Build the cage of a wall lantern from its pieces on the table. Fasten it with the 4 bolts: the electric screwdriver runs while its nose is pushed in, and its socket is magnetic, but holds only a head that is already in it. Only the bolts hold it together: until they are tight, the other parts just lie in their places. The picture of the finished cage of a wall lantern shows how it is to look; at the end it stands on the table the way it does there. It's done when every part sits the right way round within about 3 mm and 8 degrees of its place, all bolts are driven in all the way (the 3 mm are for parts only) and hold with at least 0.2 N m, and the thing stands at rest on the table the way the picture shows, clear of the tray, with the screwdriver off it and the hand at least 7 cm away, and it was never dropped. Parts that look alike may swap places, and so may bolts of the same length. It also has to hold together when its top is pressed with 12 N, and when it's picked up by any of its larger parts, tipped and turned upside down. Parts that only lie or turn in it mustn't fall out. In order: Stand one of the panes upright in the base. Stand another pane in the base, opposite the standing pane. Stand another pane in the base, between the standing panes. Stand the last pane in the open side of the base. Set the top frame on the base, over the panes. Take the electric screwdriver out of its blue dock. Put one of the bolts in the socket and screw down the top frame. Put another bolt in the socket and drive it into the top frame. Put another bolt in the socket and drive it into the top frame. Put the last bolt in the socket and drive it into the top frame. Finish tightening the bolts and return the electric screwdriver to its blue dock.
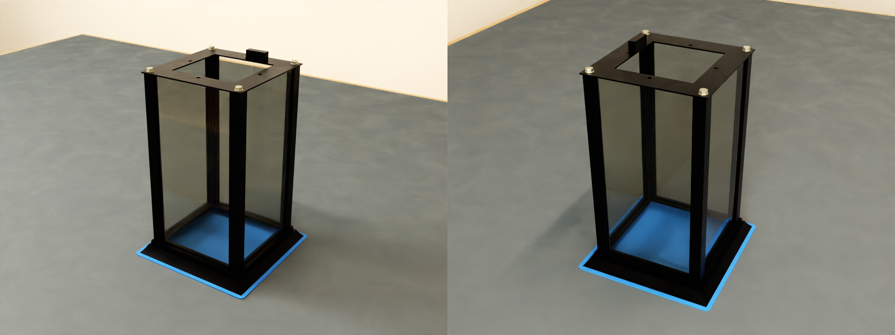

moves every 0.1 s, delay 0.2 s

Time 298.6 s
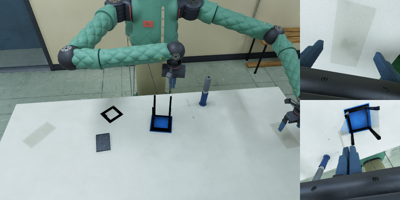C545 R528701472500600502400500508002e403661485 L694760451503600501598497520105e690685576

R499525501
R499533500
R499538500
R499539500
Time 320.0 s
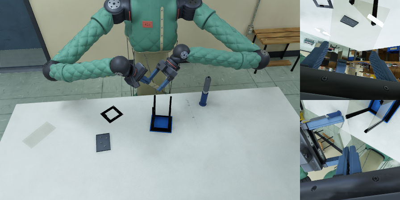C545 R498697477557575534437566460002e363703514 L505704480437567461552498414086e657697530

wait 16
L500498502500500500517
hold
hold
hold
L501499501
hold
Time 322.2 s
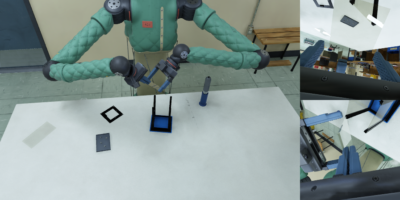C545 R498697477557575534436566461002e363703514 L505704480437567461552498414102e657697530

L501498502
L504495504
L509490506499500500505
L516482510
L523474514500500500503e520483515
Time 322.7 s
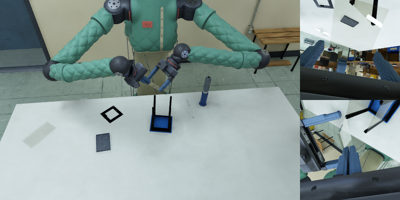C545 R498697477557575534436566461002e363703514 L506703480437567461552498414102e657697531

L529470518
L533469519499501499493
R501498500499499501500 L535471518497504498500
R502497498497498502500 L534476515494509496490
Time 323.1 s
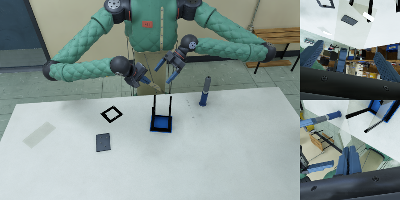C545 R498697477557575534436566460002e363703514 L516692486438567460552497414100e665690537

R505496495494495504500 L534483510490514493500
R507494494492493507500 L532491507487519491487
R508493492490492509500 L532496506484522489500e520490530
R508493491489491509500 L533498505483523489488
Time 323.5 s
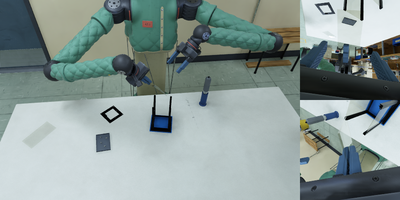C545 R500696475552579532436561453002e365701511 L531684491437568462537483409080e677682550

R508493491489490510500 L533498505483524489500
R509493492489490510500 L533498505482525489488
R510494492490489510500 L533498505482525490500
R509495492491489511500e526478481 L533499505482525490492
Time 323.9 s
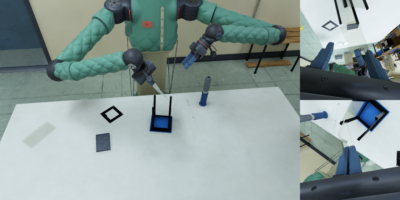C545 R504694471535590525436543436002e374694503 L546683493436569467500457410056e686678564

R509496491491489511500e523469482 L532499504483525490500
R509496491491489511500e520462484 L532498504483525491500
R509497491492489511500e520460485 L531498504483525492500
R509497492493489510500e521461487 L529498504483524492500e506498520
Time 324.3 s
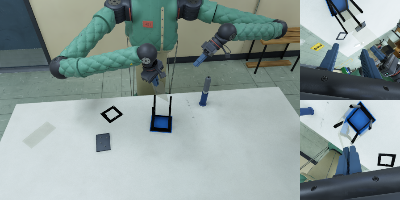C545 R509693467516597517443523421002e384683495 L561683493435571472462438432046e692676578

R508499493494490510500e521463489 L527499504485522493500
R507498493495491509500e520463491 L524498503487519494503
R506500496496493507500e519473493 L517501504491514496500e502502508
R505498496497494506500e517478494 L511499502493510497500
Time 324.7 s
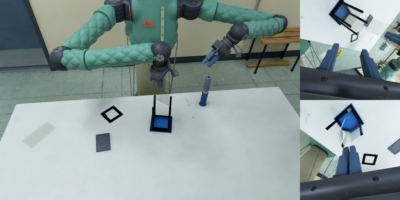C545 R513692463498600509453507412002e391665489 L574683494434572478437431465046e696674590

R503499497498495504500e514485496 L507499502495507498496
R501496498498497502500e509486497 L504496501497504499500e500500499
R499498501499499501500 L500498502499502499500
R499498502
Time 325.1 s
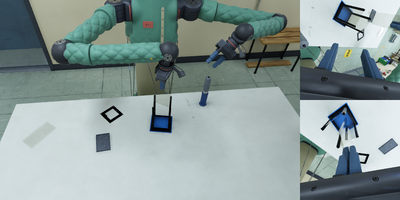C545 R515693461490599504461500408002e397654488 L579683494434572480430431481049e697674594

hold
hold
hold
hold
hold
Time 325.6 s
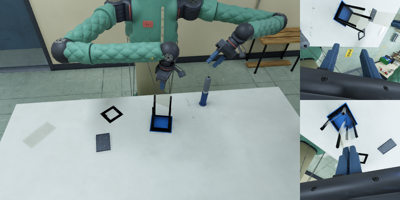C545 R516693461489599504461499408002e397652487 L579683495434572481430431482044e697673594

hold
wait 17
R499499501e504498499
R499500501e504493499
R499502501e503492499
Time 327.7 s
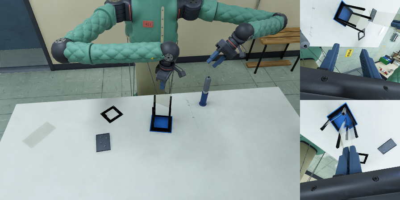C545 R516693461489599504461499408002e397652487 L579683495434572481430431482044e697673594

R499504502500500500500e504492499 L499498501e499502497
R499506502
R499505501
R499504500500500500500
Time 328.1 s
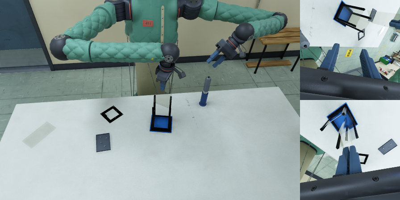C545 R516695462489599504461499408002e397648488 L579683495434572481430431482044e697673595

R500504501
R501502501
R502500501
R502498501
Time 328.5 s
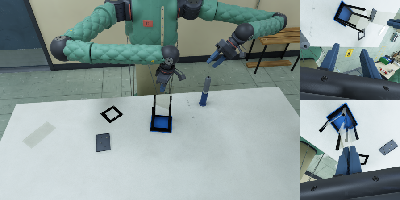C545 R516697461489599504461499408002e397649488 L579683495434572481430431482044e697673594

R502498502500499500500
R502498502500498499500
hold
R501499502500496498500e503501499
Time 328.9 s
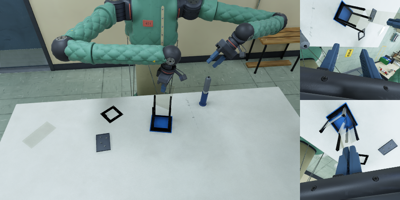C545 R517697461487599504462498408002e399649487 L579683495434572481430431482044e697673594

R500499501499492498500
R500498500498488498500
R499498499498486499500
R499498499498486500500
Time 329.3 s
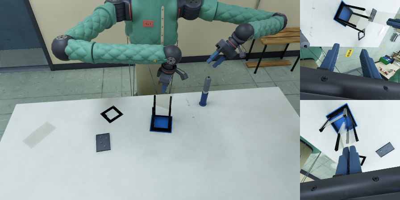C545 R517698462487599502469498405002e399648487 L579683495434572481430431482044e697673594

R499498499498487499500
R499499499498489498500
R498499500499493497500
R498500500499496496500
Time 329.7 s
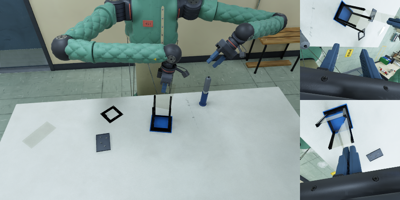C545 R517697461486599497486495401002e399648487 L579683495434572481430431482044e697673594

R497501501500498496500
R498501501500500496500
R498501502
R499500501500500497500
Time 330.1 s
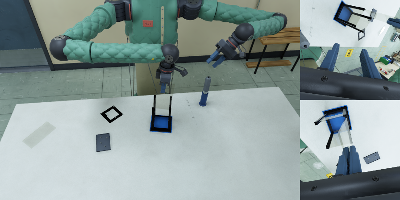C545 R516698461490599495493494400002e396649488 L579683495434572481430431482044e697673594

R499500501500501497500
hold
hold
R500500501501501498500
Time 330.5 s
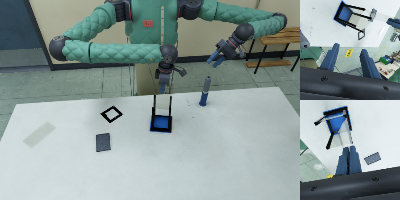C545 R516698461491599495492494400002e395650488 L579683495434572481430431482044e697673594

R500501501501502498500
R499501501
R499500500501501497500
R498500499502500497500
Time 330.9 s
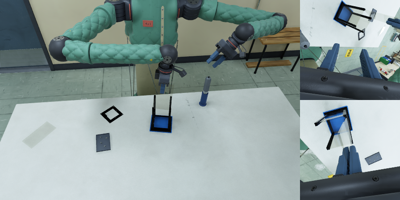C545 R516699461491599495491495401002e395650488 L579683495434572481430431482044e697673594

R498500499502500497500
R498499499502499497500
R498499500
hold
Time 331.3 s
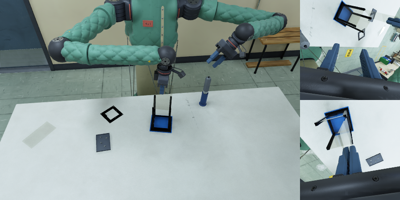C545 R515699460494600498491497400002e394652489 L579683495434572481430431482044e697673594

hold
hold
hold
hold
hold
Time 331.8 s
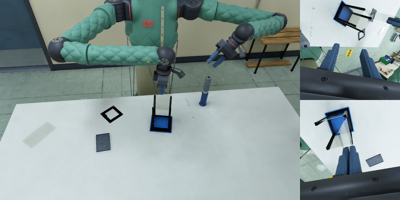C545 R515699460494600498492498400002e393652489 L579683495434572481430431482044e697673595

R499498501
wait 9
R499498501500500499500
hold
hold
hold
R499499501500500499500
R499500501
R498501501500500498500
R497502501500500497500
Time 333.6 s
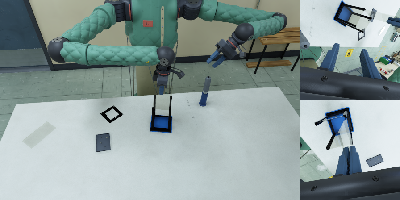C545 R515699460495600499492498400002e393652489 L579683495434572481430431482044e697673594

R497506501500500497500
R497510501500500498500
R498516501501500498500
R499522501
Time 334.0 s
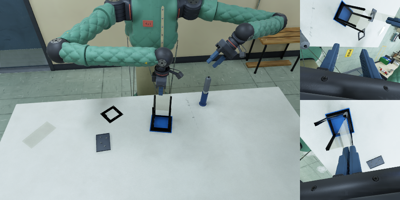C545 R514701460498600499492498400002e391654490 L579683495434572481430431482044e697673594

R499529501
R499534501
R499538501
R499540501
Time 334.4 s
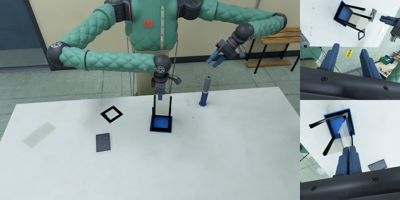C545 R513711459499600499492499400002e390660490 L579683495434572481430431482044e697673594

R499540501
R499537501
R499530501
R500522502
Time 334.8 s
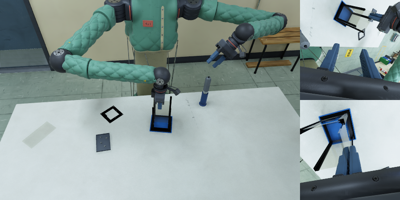C545 R513729459499600500492500400002e389670490 L579683495434572481430431482044e697673594

R499515502499500499500
R499508501
R499504501
R499502501
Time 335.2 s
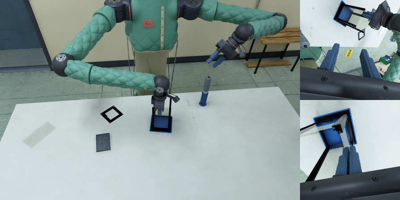C545 R513740459499600499492499400002e390676491 L579683495434572481430431482044e697673594

hold
hold
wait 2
Re505558508
hold
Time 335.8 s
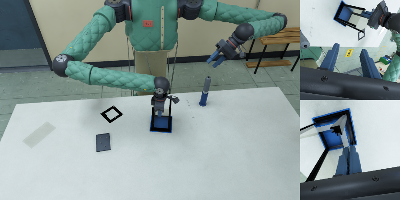C545 R513741459499600499492499400002e390677491 L579683495434572481430431482044e697673594

R499501501
hold
hold
hold
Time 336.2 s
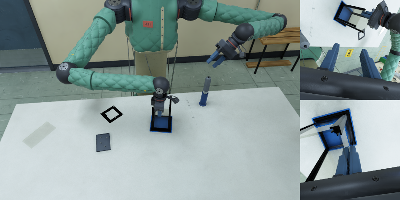C545 R513741459499600499492499400002e390691493 L579683494434573481430431482044e697674594

hold
hold
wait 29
R500500502500500500516
hold
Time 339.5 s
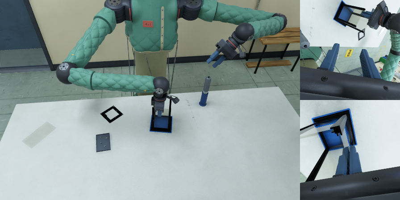C545 R513741459499600499492499400002e390691493 L579683495434572481430431482044e697674594

hold
hold
R498496501
R498491501
R499483501
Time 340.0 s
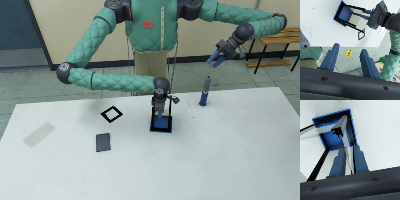C545 R514742460499600499492499400018e390691493 L579683495434572481430431482044e697674594

R500471501500500499505
R500460500500500499504
R498452500500500500500
R496451501e503476494 L497498501
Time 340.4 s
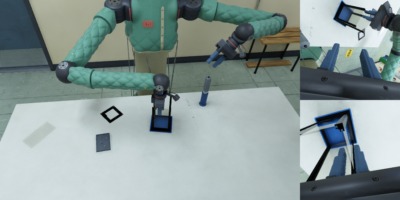C545 R514735460500600499492499400023e390689493 L579683495434572481430431482044e697674594

R490457501500498500503 L492498501e498502490
R482470500500497500510 L484498500
R469484499500495500500 L472498498
R459500498500493500507 L462500498
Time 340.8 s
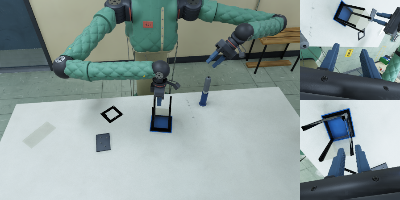C545 R512716460500600499493499400022e389679491 L578683495434572481430431482044e697674593

R453508498500492500500 L455499497
R450512499500492500508 L452499496
R450513499500491500500e464504524 L452498497e479510452
R450513499500491500508 L456498498
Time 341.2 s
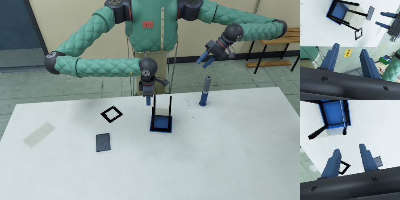C545 R496714459500600499502499400039e376678498 L563683493434573481430431482044e692678579

R450512499500491500500 L461498499
R449514499500491501507 L467499500
R450514499500492501500 L477498500
R449513499500492500508e470500529 L485499500
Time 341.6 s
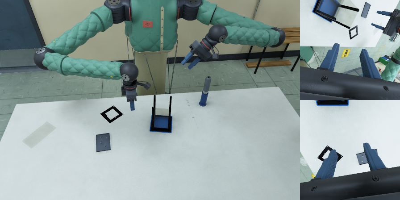C545 R475720458500600499516499401055e359679511 L544683492434572481430431482044e683681560

R450513498500491500500 L492499500
R451513498500491500508 L496498500
R451514499500491500500
R450513499500491500508
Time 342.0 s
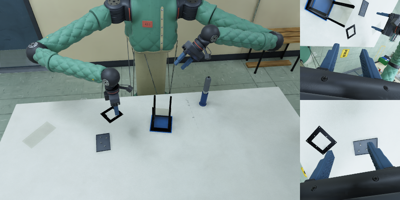C545 R453726457500600499528499404070e344679524 L537683491434572481430431482044e679682553

R451513499500492500500
R451513499500492501507e482496526
R451513499500491501500
R451513499500491500507
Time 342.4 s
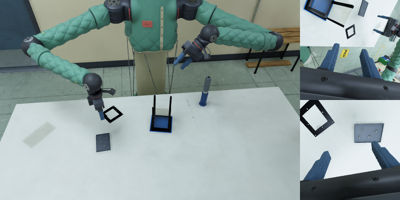C545 R431733457501600499541499409086e333679539 L536683491434572481430431482044e679682553

R450514499500491500500
R450514498499491500504
R451513499499492500500
R450514499500492501500
